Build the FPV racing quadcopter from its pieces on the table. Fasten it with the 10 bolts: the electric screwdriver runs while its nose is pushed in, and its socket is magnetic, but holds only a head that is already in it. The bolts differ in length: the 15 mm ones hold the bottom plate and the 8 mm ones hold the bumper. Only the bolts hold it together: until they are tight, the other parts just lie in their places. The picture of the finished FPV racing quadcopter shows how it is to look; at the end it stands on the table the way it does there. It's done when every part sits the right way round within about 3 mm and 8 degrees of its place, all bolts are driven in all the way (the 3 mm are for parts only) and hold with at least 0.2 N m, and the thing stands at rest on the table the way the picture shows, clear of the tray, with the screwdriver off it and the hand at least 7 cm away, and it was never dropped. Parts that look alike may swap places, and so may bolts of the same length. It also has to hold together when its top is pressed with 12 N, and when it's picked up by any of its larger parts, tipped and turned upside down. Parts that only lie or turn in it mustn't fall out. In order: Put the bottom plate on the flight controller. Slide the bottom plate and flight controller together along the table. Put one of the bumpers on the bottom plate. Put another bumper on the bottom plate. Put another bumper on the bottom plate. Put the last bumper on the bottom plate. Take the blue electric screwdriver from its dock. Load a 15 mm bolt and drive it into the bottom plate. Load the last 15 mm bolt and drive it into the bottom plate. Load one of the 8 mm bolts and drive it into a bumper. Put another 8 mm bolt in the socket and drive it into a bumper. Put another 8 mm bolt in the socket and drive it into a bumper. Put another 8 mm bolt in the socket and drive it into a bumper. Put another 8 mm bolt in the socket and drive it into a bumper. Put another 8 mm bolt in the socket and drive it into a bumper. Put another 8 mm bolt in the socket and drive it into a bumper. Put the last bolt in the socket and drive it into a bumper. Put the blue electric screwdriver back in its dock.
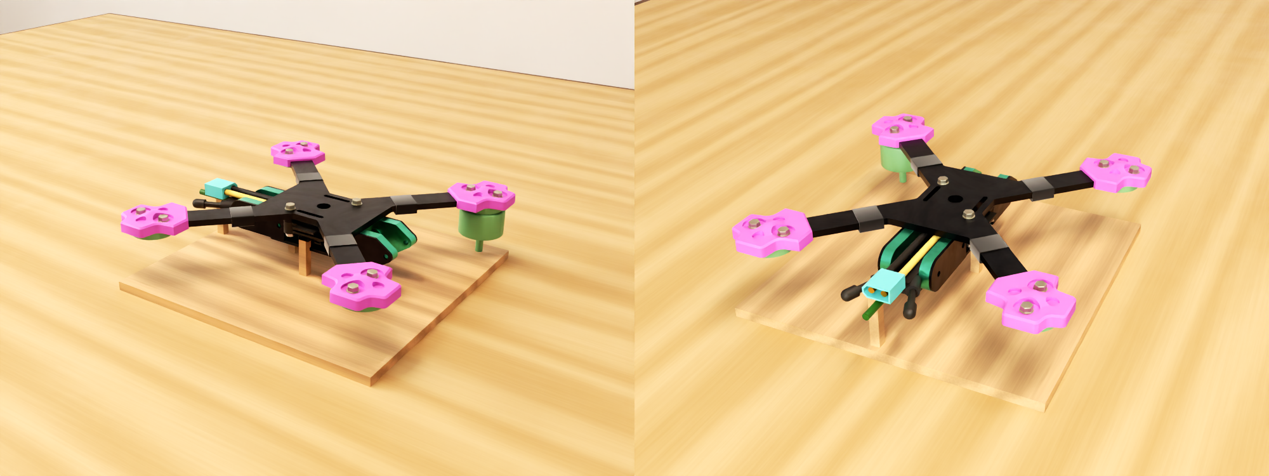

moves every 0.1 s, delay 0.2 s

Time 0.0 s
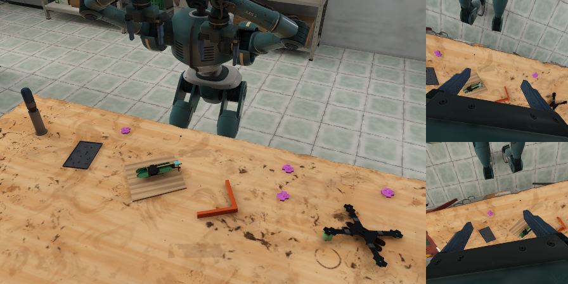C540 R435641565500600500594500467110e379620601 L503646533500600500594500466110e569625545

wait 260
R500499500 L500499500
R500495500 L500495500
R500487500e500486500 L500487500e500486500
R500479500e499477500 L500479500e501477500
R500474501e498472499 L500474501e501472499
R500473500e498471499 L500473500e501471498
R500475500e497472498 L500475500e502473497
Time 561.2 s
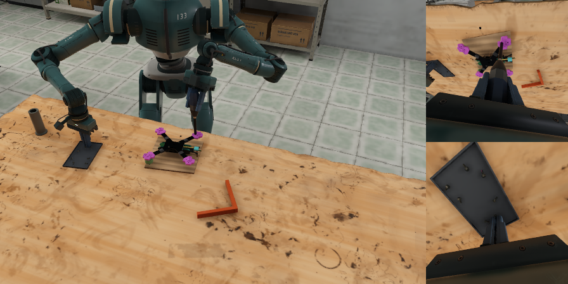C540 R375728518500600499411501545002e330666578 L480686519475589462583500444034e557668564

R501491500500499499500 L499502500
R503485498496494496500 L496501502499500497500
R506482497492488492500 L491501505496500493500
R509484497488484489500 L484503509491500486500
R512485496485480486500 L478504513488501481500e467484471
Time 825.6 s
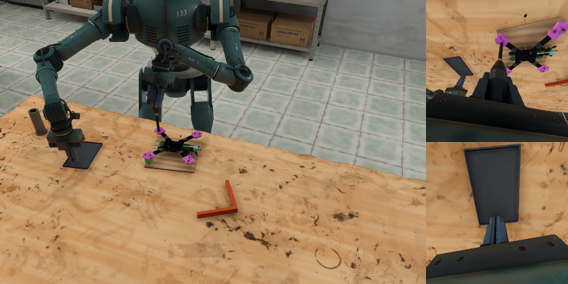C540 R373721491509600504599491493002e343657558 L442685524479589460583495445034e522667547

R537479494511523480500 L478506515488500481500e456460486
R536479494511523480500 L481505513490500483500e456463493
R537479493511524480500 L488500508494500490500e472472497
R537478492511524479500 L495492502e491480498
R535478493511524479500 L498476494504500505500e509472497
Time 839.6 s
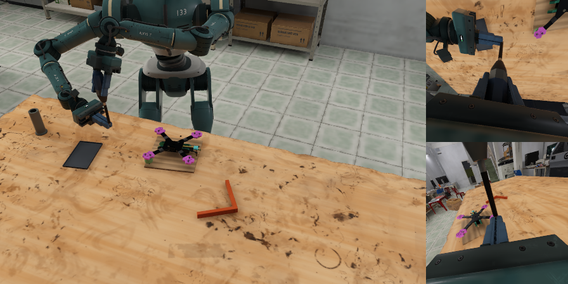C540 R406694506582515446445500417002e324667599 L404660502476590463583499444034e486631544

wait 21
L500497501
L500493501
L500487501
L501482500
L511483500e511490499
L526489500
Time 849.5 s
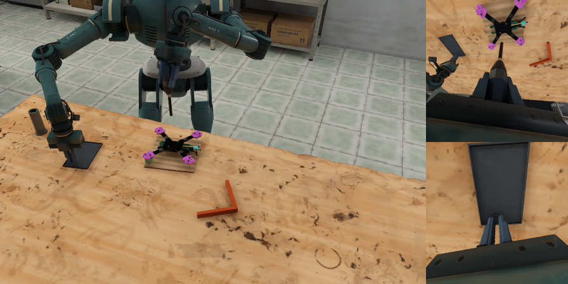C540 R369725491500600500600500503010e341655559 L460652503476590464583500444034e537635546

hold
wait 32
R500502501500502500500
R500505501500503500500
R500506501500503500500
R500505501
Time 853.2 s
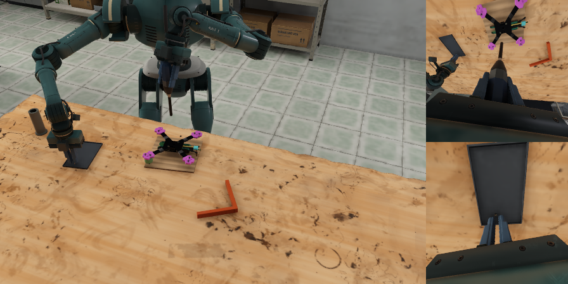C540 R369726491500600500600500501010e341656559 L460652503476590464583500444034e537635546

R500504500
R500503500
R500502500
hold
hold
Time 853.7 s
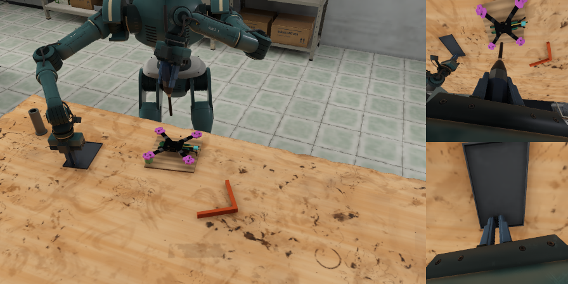C540 R369728492500600500600500499010e342657559 L460652503476590464583500444034e537635546

R500500500500500500490
hold
hold
hold
R500499501
R501497502
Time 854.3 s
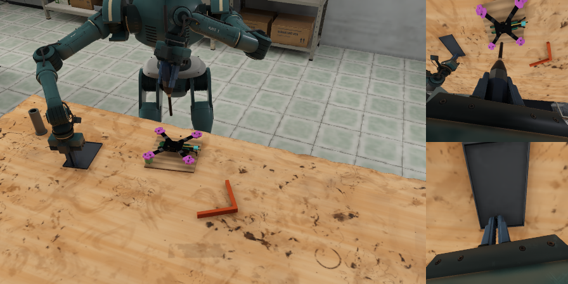C540 R369728491500600500600500499006e342657559 L460652503476590464583500444034e537635546

R501497502
R500500502
R500503501500500500514
R500503501500500500504
R500499500
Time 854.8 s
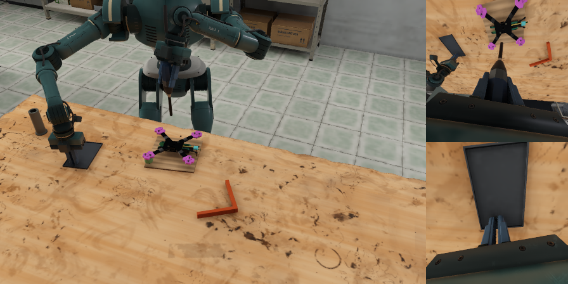C540 R369728492500600500600500499006e341656560 L460652503476590464583500444034e537635546

R500495497
R501493496
R501496498
hold
hold
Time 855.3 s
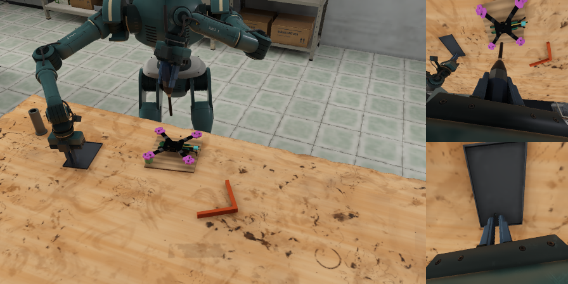C540 R370726491500600500600500499010e341656559 L460652503476590464583500444034e537635546

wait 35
R500502500500499500500
R500504500500498500500
R500505500
R500504500
R500503500
hold
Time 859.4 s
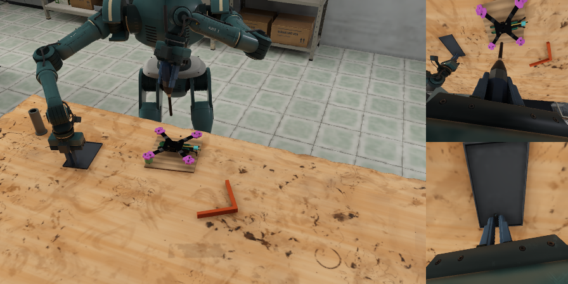C540 R370728491500600500600500501010e342657559 L460652503476590464583500444034e537635546

R499501500500500500490
hold
hold
hold
hold
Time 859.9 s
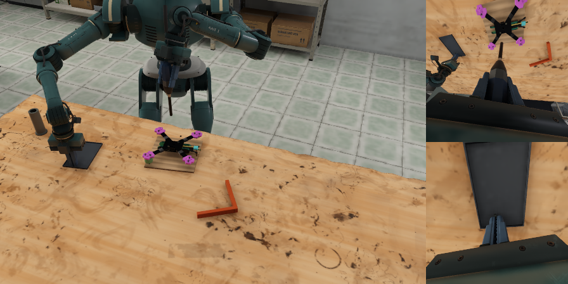C540 R369728491500600500600500501002e342657559 L460652503476590464583500444034e537635546

hold
hold
hold
hold
hold
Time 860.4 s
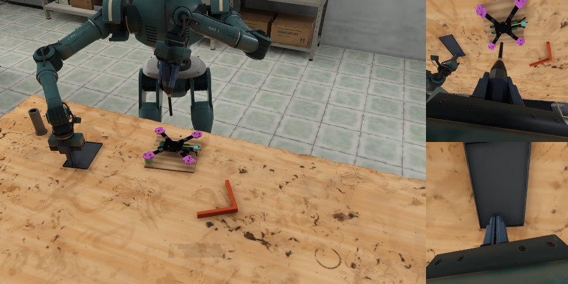C540 R369728491500600500600500501001e342657559 L460652503476590464583500444034e537635546

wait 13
R501497500
R501491500
R508483499502505496500
R519478498505511490500
R527478496508517485500
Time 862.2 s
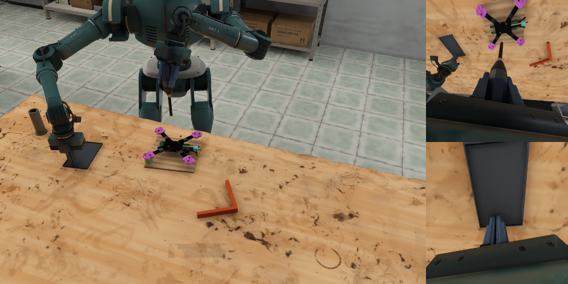C540 R370726491501600500600499500002e342655559 L460652503476590464583500444034e537635546

R532479495510521482500
R536479494511523480500
R537479493511524479500
R535478492511524479500
R535477492511523479500e503503498
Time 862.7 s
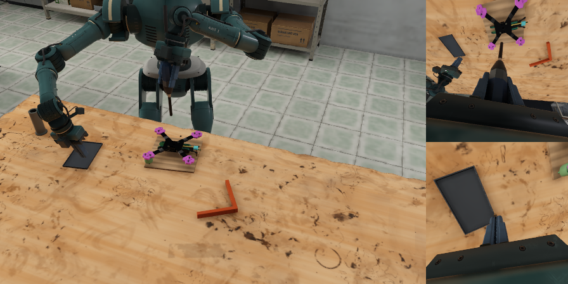C540 R387713489534593511588472462002e347656554 L460652503476590464583500444034e537635546

R533478493510523480500 L494499500e497496499
R530479495510524480500 L485499500
R523482501511524479500 L471499500
R514486508511524479500 L458501499
R505489516511524479500 L451500499
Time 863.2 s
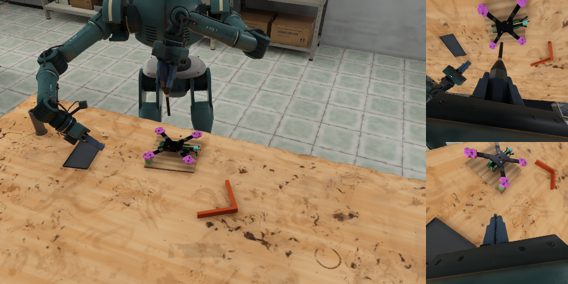C540 R404702486568573506552458425002e347658555 L457652503476590464583500444034e534634545

R496491523511524479500 L450500501499500501500
R491493528510523479500 L451500501
R488494531510523479500 L450499500
R487495530511523480500 L449499500
R486496527511523480500 L449499500e452489507
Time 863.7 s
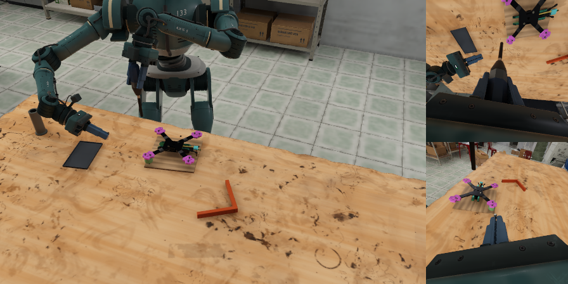C540 R405696497589539478490469405002e328664582 L428653503476590464583500444034e507631540

R489497522509520482500 L455502499
R494498517507517485500 L465505500
R504499507505512490500 L479505500
R514499496503506494500 L493504499
R516499492
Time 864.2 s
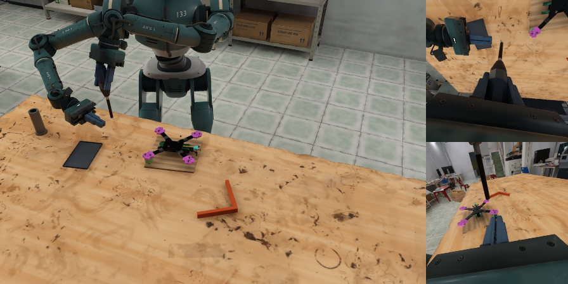C540 R400694509584517448448497415002e321661600 L404655503476590463583500444034e486628544

R513500493 L501501500
R508500495500501500500
hold
hold
hold
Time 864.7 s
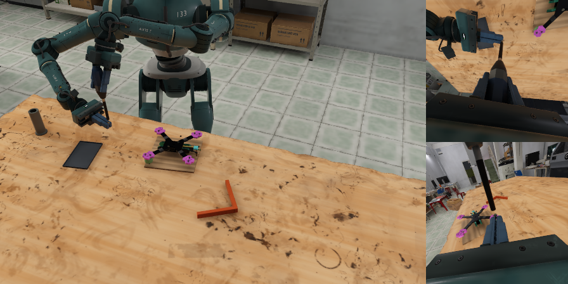C540 R406694506582515445445500417002e323665597 L404656502475590463583500444034e486629544

hold
hold
hold
hold
hold
hold
L500499500
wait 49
L500501499
L500503499
R500499500 L500505500
L500505500
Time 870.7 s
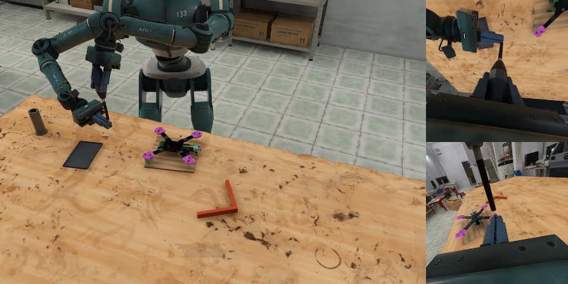C540 R406694506582515445445500417002e323665597 L404657502475590463583500444034e486629544

L500504500
L500503500
L501503500
L501503501
L501505501
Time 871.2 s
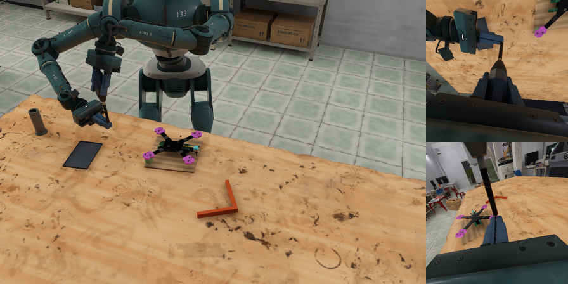C540 R406694506582516445445500417002e323665597 L404659502475590463583500444034e486630544

L500507501
L500509500
L501509500
L500503500
L499497500
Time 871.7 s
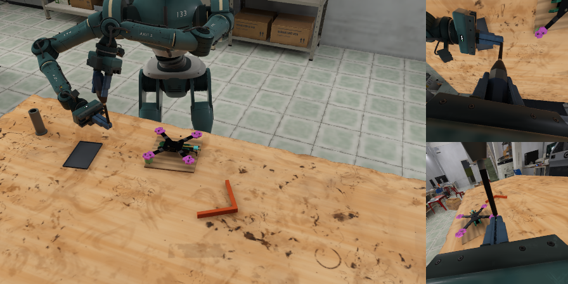C540 R406695506582516445445500417002e323665597 L404661502476590463583500444034e487632544

L499497500
L499499500
hold
hold
hold
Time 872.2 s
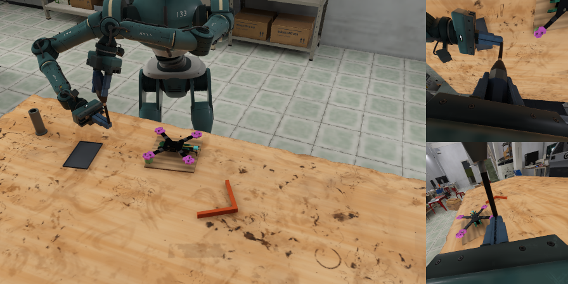C540 R406694506582515445445500417002e323665597 L404660502476590463583500444034e486631544

hold
hold
hold
hold
hold
hold
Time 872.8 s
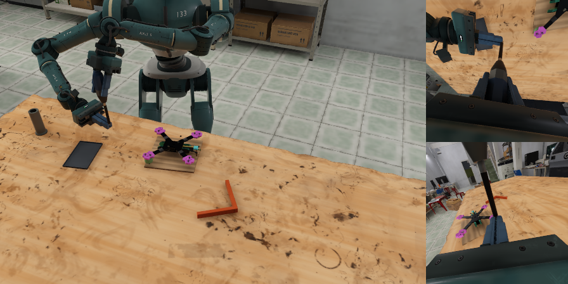C540 R406694506582515445445500417002e323665597 L404660502476590463583499444034e486631544

hold
hold
hold
hold
hold
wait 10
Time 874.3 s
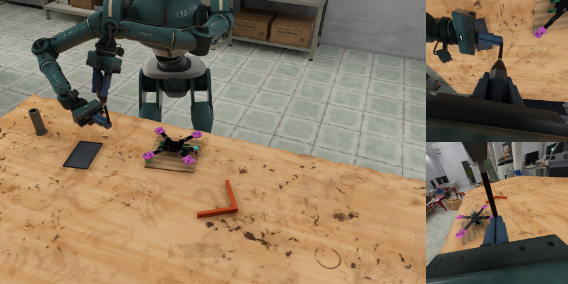C540 R406694506582515445445500417002e323665597 L404660502476590463583499444034e486631544

hold
hold
hold
L500501501
L500503501
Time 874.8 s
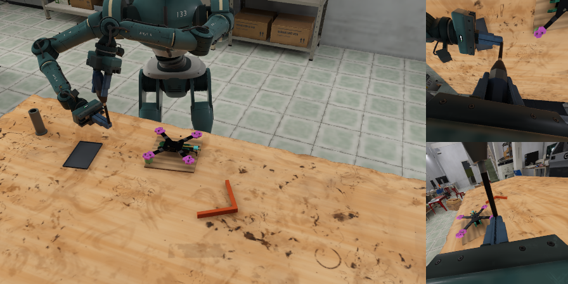C540 R406694506582515445445500417001e323665597 L404660502476590463583499444034e486631544

L500506500
L500508500
L500503500
L500497500
L499495500
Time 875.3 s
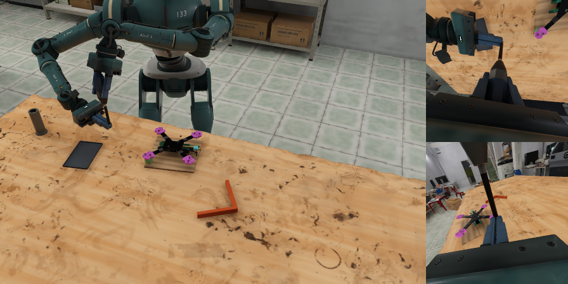C540 R406695506582516445445500417002e323665597 L404661502476590463583500445034e487632544

L499497500
hold
hold
hold
hold
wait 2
